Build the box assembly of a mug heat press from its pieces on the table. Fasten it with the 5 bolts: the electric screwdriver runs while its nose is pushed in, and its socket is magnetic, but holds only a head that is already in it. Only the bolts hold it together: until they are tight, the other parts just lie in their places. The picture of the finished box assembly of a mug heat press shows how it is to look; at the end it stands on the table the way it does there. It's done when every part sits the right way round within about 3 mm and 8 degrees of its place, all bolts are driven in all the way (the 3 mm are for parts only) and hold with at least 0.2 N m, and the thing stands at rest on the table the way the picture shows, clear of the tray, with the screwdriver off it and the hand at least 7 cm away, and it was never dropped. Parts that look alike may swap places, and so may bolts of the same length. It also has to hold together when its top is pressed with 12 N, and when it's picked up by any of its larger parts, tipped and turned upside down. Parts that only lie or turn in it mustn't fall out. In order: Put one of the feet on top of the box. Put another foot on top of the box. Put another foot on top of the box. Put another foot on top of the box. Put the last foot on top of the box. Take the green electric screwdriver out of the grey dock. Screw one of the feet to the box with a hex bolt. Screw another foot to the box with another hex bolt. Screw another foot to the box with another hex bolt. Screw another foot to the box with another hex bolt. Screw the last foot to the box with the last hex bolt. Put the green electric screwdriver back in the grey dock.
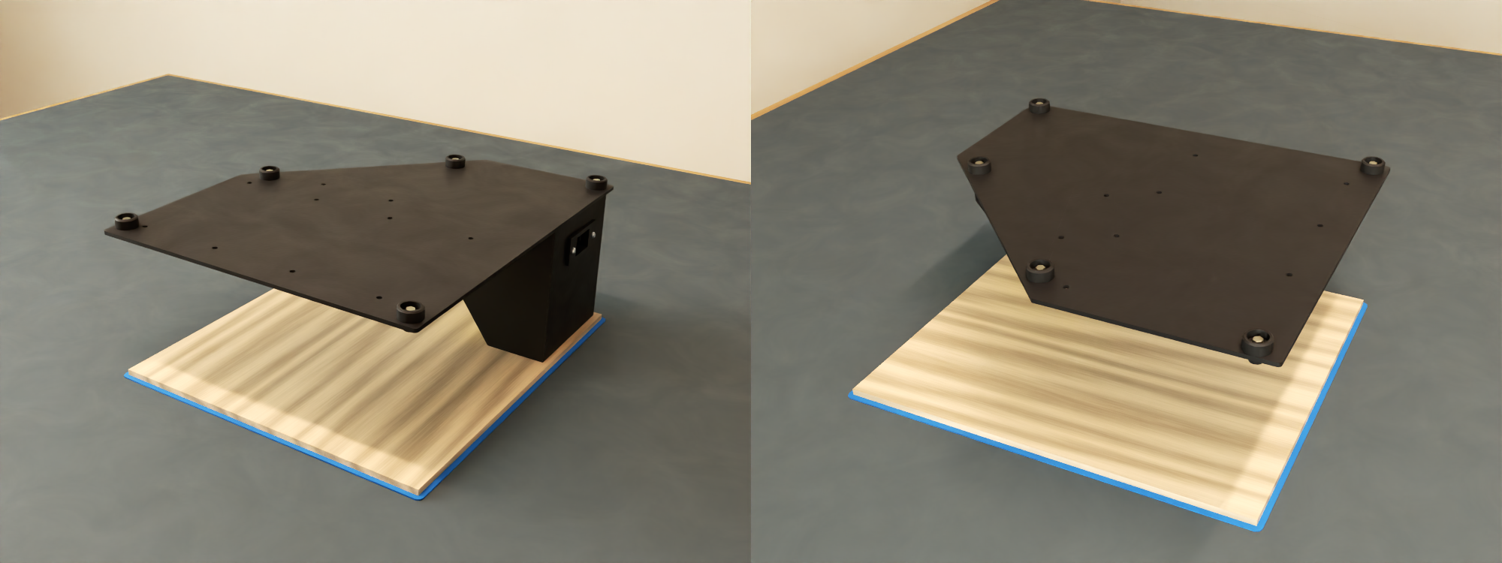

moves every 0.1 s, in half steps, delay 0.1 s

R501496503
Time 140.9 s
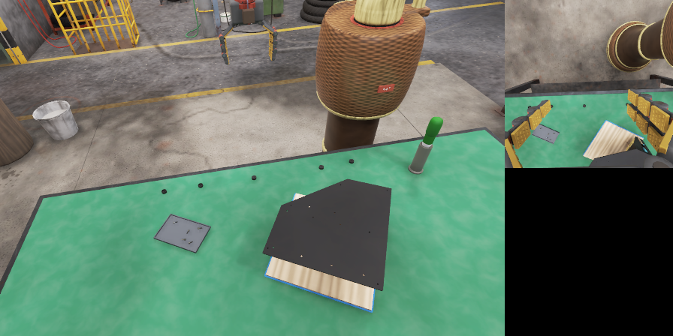C545 R492605481500600499599500515132e560462512

R501496503
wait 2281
R504498502500500500460
R503498499500504500460
R502496496500508500460
R500496491500518500500
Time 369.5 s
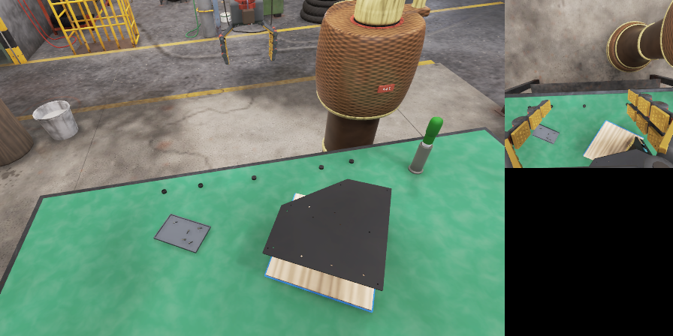C545 R492605480500600499599500513132e560462512

R501498485500530500500
R503500477499542502460
R502502471499550502460
R503502470500556500460
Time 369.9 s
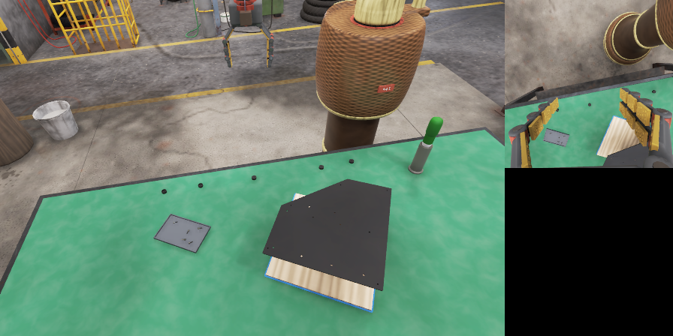C545 R492605477499600499599500490102e559463510

R501502469498556499460
R501502469498556499460
R502502471500556500460
R502502471499556502460
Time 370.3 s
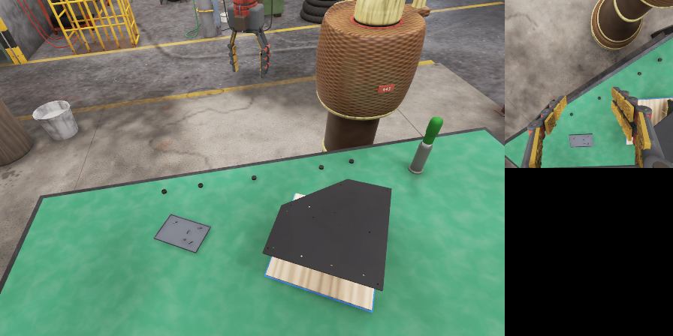C545 R492607470500600499587500451076e558465506

R501500469499556502460
R501502469498558499466
R500502466498556499500
R500502466499556502500
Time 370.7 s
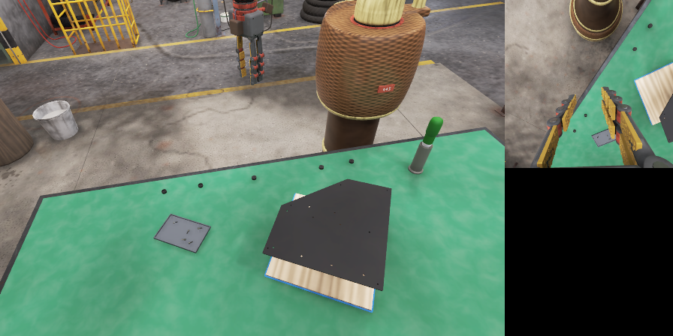C545 R492608463499600499561499421039e556467502

R502500467499556502500
R502500467500558500500
R501500469498558499500
R499502468497556501500
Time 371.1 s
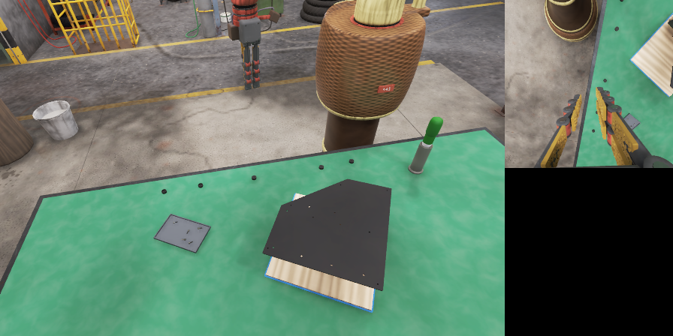C545 R492609456498600499525500403028e556469499

R500504470499556502500
R501502469500556500500
R501502469500556500500
R501502469498556499500
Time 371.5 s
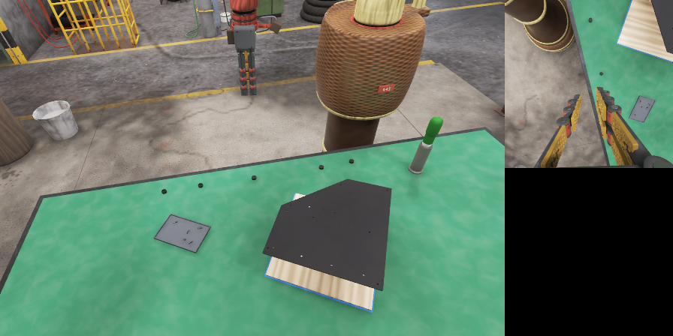C545 R493610449498600499486499401028e554471495

R503500470497558501500
R503498470499558502500
R503500470499556502500
R502502467500556500500
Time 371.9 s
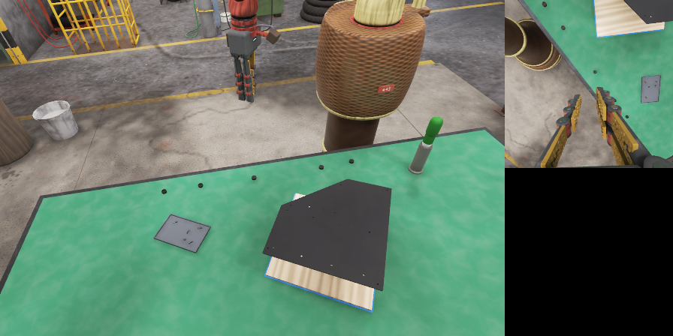C545 R493610442498600500448498415028e554473491

R501500469498556499500
R500498470498554499500
R500500475499546502500
R502498480499536502500
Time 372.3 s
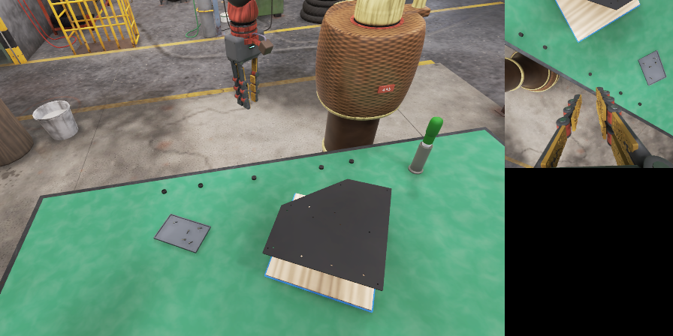C545 R493611435498600500420499441028e553475487

R504498489500524500500
R505496496500512500500
hold
R501496503
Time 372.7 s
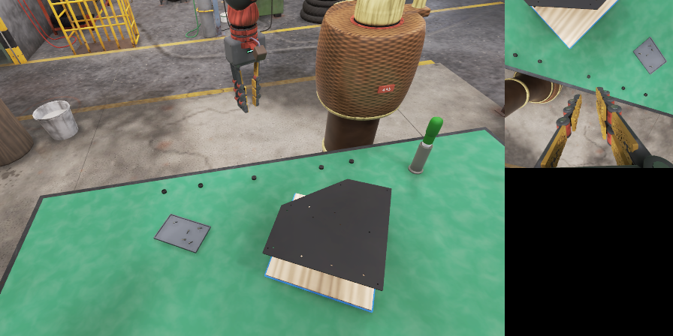C545 R493612432498600501412498453028e553476486

hold
hold
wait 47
R504500502
R504506502
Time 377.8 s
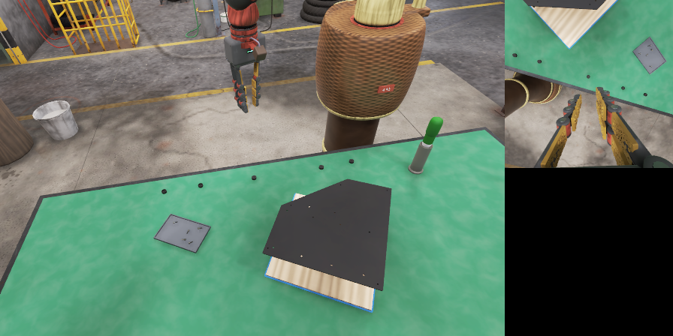C545 R493612432498600500412498453028e553476486

R502516501e496524495
R501524503e496536498
R503534504e498546499
R501538503e496548498
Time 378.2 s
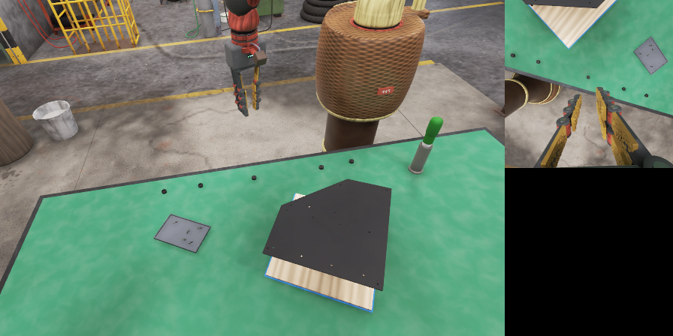C545 R493617432498600501412498453028e553482486

R501546503e496556495
R501554503e496564495
R502560501e496570498
R504568502e497576496
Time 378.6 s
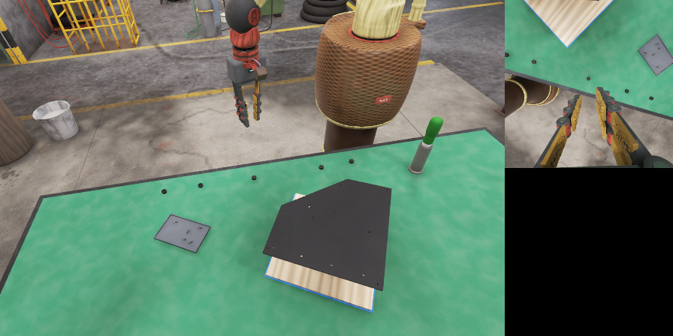C545 R493627432498600500412498453028e553493486

R503572504e496580498
R503574504e496582498
R503576504e496584498
R502578501e496586498
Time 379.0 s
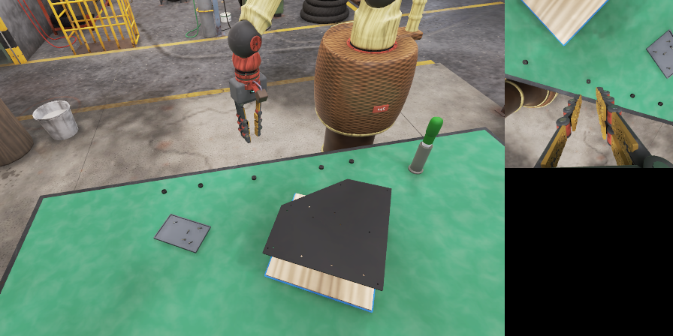C545 R493643432498600501412499453028e553509486

R502578501e496586498
R501576503e496586498
R503574504e498582499
R501570503e498578499
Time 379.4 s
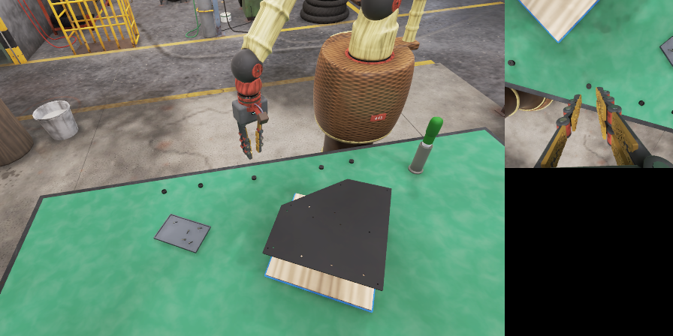C545 R493659432498600501412499453028e553526486

R504566502e496574498
R502560501e496568498
R502554501e496562498
R501548503e496556498
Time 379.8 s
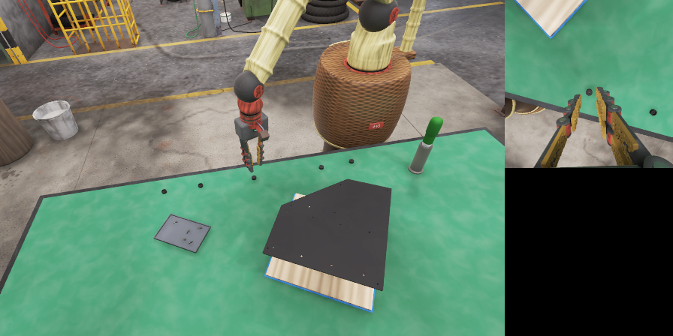C545 R493673432498600500412498453028e553539486

R503542504e496548498
R501532503
R502522501e496530498
R500512500
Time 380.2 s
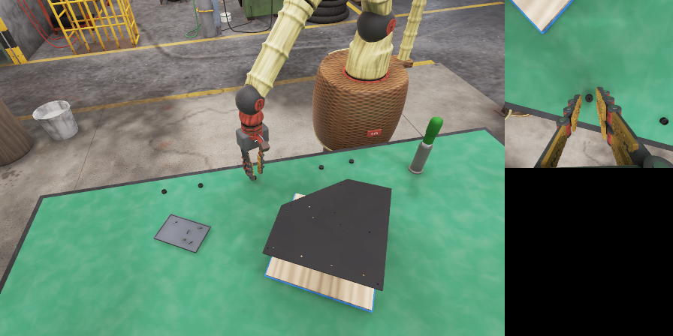C545 R493682432498600501412498453028e553546486

R503508504
hold
hold
hold
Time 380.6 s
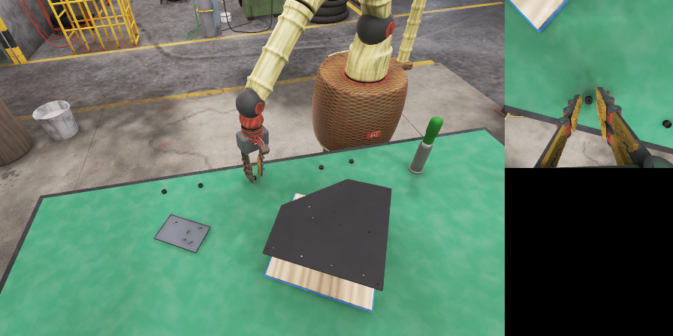C545 R493683432498600500412498453028e553547486

hold
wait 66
R502500501
R503504499
R503510499
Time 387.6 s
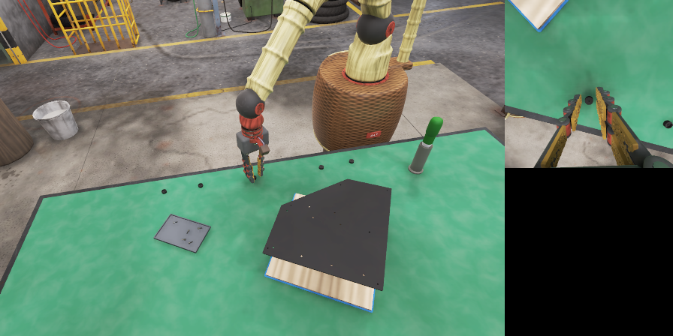C545 R493684432498600500412498453028e552548485

R503512499
R502510501
R502506501
hold
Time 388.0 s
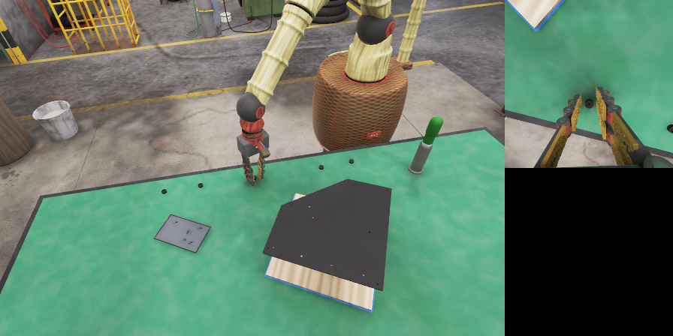C545 R493687432498600501412498453028e552549484

hold
R501496503498502499485
hold
R501496503500500500500
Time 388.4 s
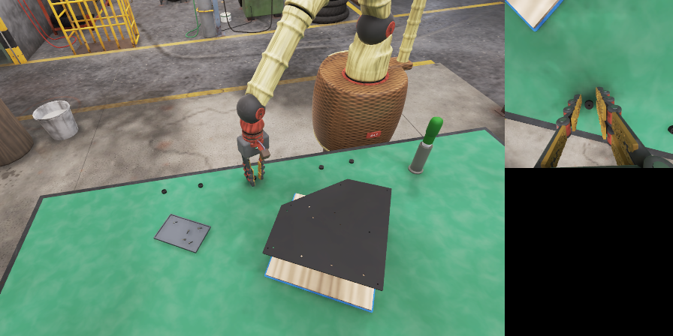C545 R493687432498600500412498453028e551549485

hold
hold
hold
hold
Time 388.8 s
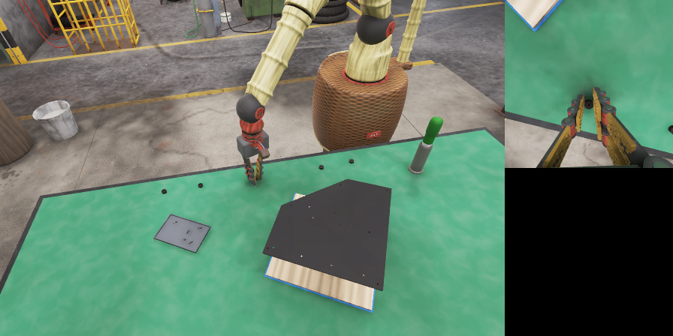C545 R493687432498600500412498453016e551549485

R502496501500500500496
hold
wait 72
R503492504497500501500
R503488504494500499500
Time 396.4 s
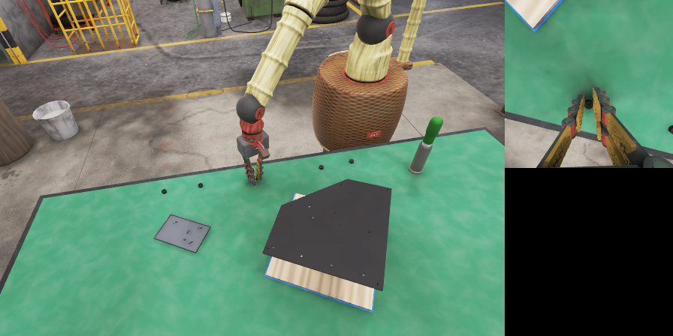C545 R493687432498600500412499453016e552549485

R500484504489500494500
R499484506483500489500
R498486508476500485500
R500488509468500483500
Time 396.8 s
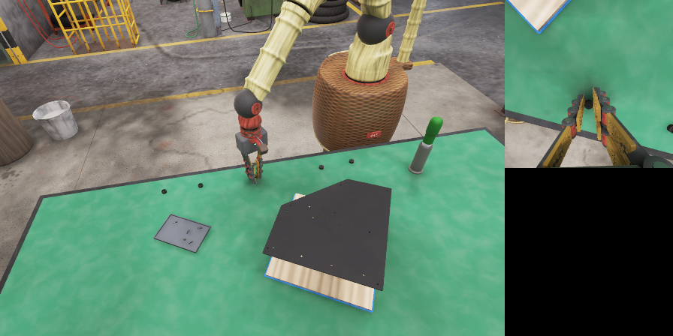C545 R493685432503600492412499453016e550548489

R500492509465500481500
R500494509463500480500
R498494508463500480500
R498496508463500480500
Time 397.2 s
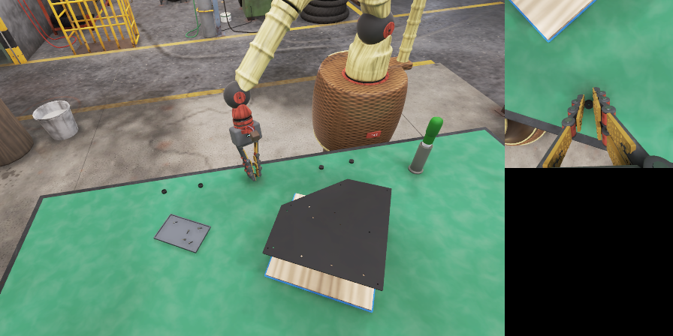C545 R492684434516594469412499453016e545550497

R496494507462500482500
R498496508462500482500
R498496508463500480500
R497496510463500480500
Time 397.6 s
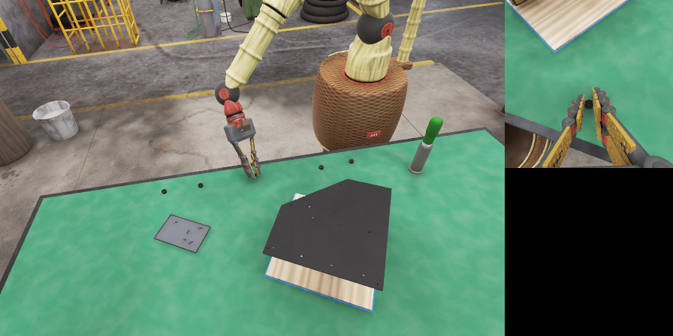C545 R492684436527581447412499453016e538557504

R497496510463502480500
R498498508463502480500
R499498506463500480500
R499500506463500480500
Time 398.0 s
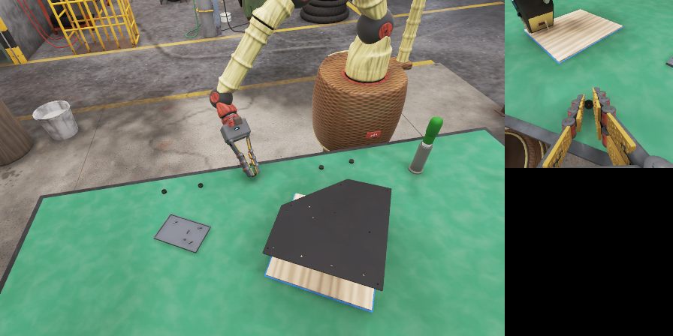C545 R491684437537561430411500454016e530567509

R499500506463500480500
R500500509467500482500
R501502507472500485500
R502502505479502489500
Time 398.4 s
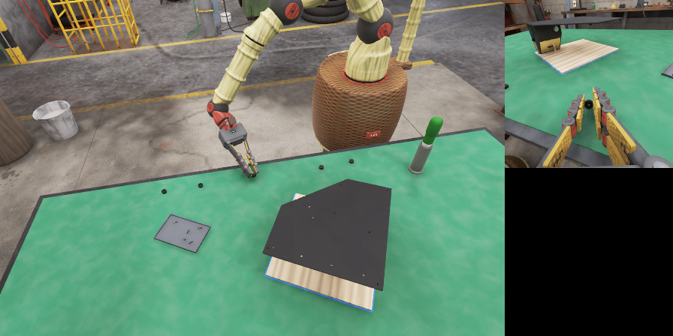C545 R490685438544538418412501453016e523580512

R503502504488500493500
hold
R503498504498500499500
Re504512502
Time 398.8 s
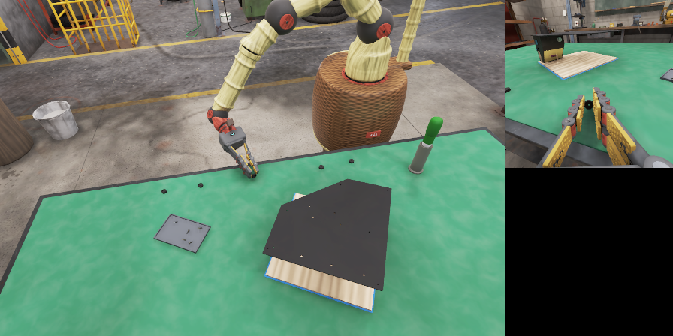C545 R490685439545530416412501453016e522584513

hold
R502496501
hold
hold
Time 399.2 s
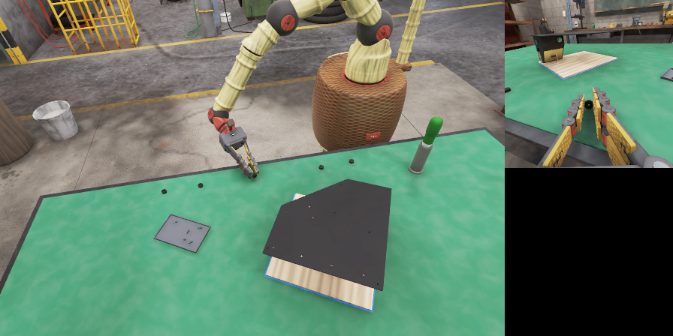C545 R490685439545529415411501454016e522585513

hold
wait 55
R502498501
R501500503
R501502503
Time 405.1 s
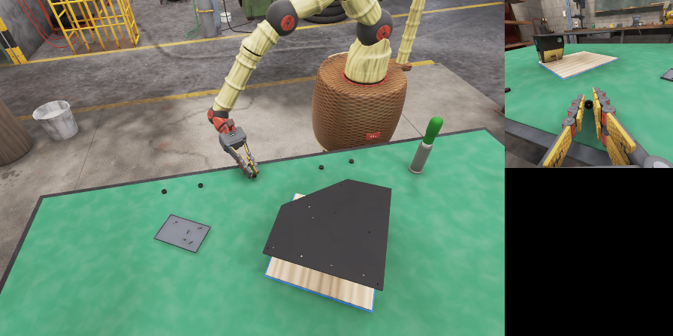C545 R490686439545529416412501453016e522586513

R501502503499500502514
R501498503499500502511
hold
R502496501
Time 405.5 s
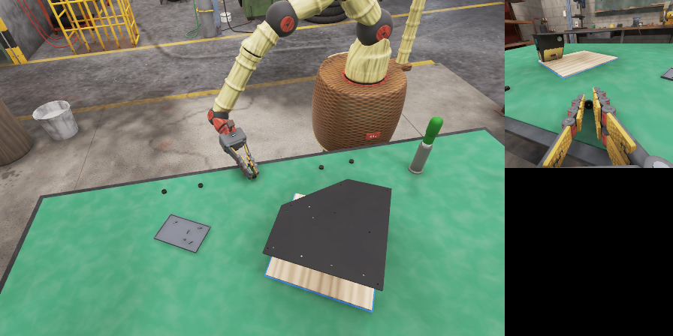C545 R490687439545529415412500453019e522586513

hold
hold
hold
hold
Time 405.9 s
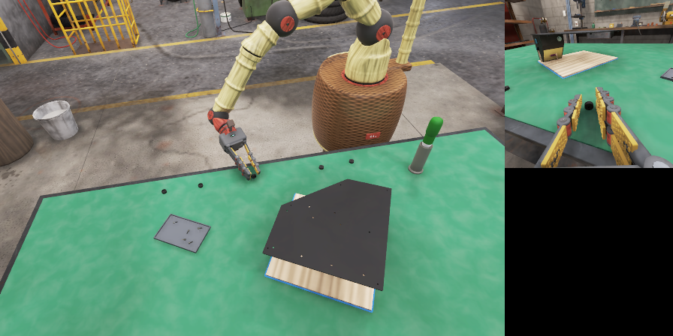C545 R490687439545529415411500453027e522586513

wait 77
R501492503
R501488503
R501478503502500501500
R502474501505500503504
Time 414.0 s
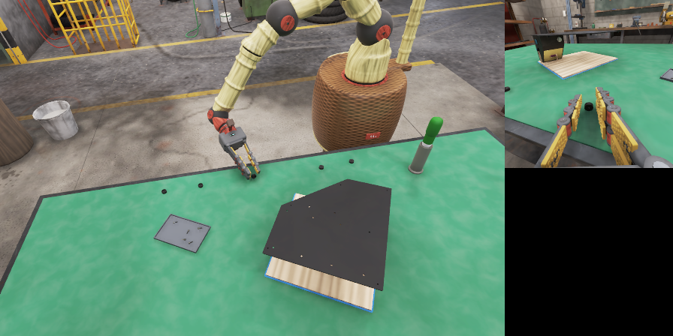C545 R490685439545530416411501454027e523584513

R501472498514500508500
R502478496521500511500
R501480494528498515500
R502488492532498517504
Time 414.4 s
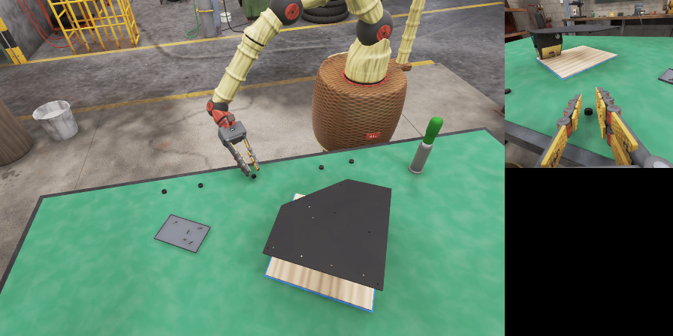C545 R490681438542544420411500454030e527574512

R500490491535498519500
R502494492535498519500
R499494493537498520497
R500496491537500520500
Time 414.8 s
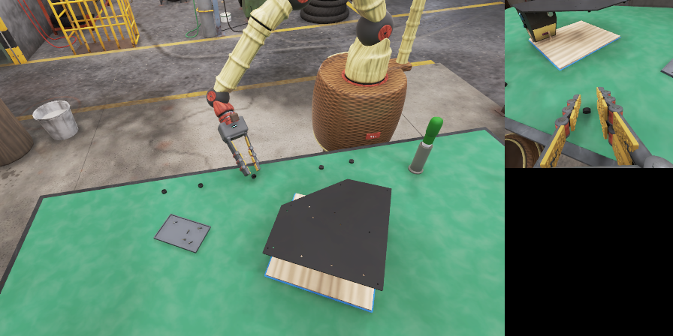C545 R490680436535566434412500453031e534562507

R500496491537500520500
R500496491535498519507
R502496492535498519500
R502498492535498519500
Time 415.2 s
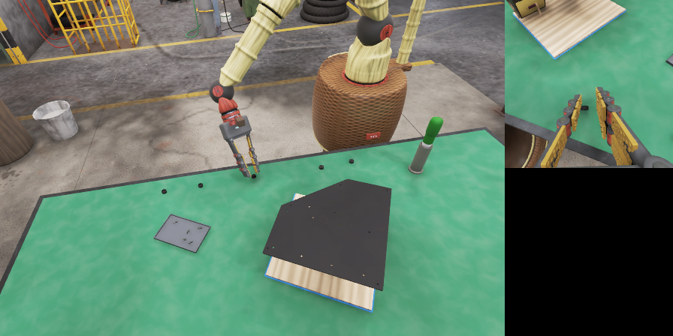C545 R489680434525585453412500453028e541553501

R502498492534498521500
R500500491536498522500
R502500492537500520500
R501502494535500519500
